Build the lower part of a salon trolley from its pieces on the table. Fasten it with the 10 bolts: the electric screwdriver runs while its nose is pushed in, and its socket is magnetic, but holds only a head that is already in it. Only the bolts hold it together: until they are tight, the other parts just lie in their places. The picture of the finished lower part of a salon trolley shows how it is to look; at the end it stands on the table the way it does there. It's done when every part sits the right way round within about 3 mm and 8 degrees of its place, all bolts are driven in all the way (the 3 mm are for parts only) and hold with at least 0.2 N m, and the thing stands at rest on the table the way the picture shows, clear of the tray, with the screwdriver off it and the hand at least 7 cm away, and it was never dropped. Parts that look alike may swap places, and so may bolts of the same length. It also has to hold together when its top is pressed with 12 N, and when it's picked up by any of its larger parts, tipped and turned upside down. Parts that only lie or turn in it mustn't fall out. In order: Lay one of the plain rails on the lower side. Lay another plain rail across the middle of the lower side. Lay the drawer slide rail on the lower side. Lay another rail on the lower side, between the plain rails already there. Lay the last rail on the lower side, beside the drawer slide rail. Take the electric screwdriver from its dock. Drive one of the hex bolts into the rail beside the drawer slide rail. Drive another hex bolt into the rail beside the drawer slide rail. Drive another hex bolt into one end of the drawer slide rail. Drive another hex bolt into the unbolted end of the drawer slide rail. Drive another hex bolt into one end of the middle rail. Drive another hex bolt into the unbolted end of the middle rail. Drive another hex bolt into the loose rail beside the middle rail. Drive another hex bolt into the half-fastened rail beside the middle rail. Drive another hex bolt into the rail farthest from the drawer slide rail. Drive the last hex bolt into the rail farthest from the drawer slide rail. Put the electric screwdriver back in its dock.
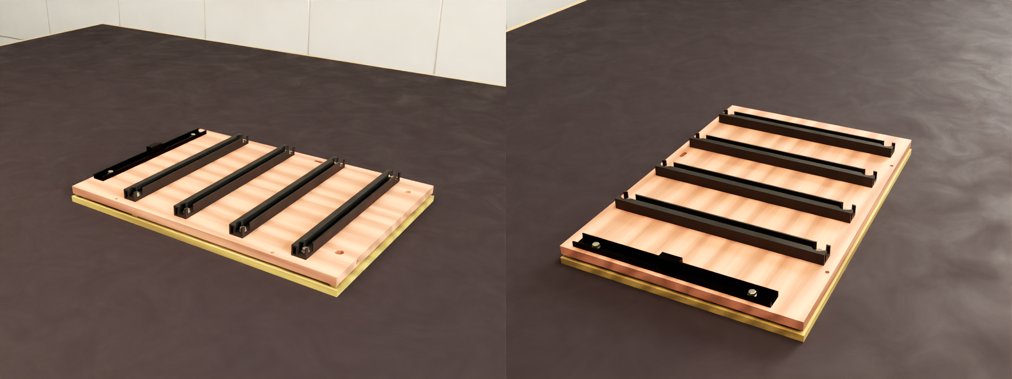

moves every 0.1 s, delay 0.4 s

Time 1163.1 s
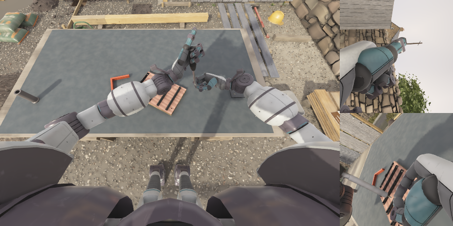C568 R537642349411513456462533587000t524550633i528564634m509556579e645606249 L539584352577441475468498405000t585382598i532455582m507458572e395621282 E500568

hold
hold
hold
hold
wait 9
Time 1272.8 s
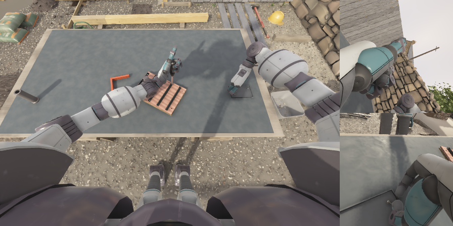C568 R609672360510598485425497434000t524544634i527573635m509555592e640589287 L523622371594469491492507401000t584382598i531455582m507458572e389620278 E500568

L500504500
hold
hold
hold
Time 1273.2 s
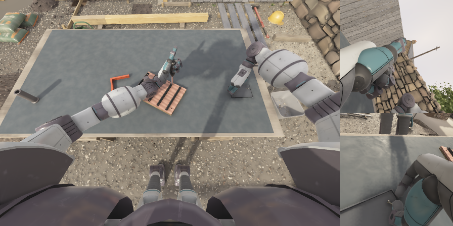C568 R609672360510598485425497434000t524544634i527573635m509555592e640589287 L523623371595469491492507401000t585382598i531455582m507458572e389620278 E500568

hold
L500504500
hold
L500505500
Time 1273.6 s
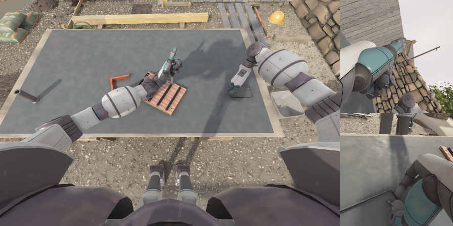C568 R609672360510598485425497434000t524544634i527573635m509555592e640589287 L523623371595469491492507401000t585382598i531455582m507458572e389620278 E500568

hold
hold
L499505500
hold
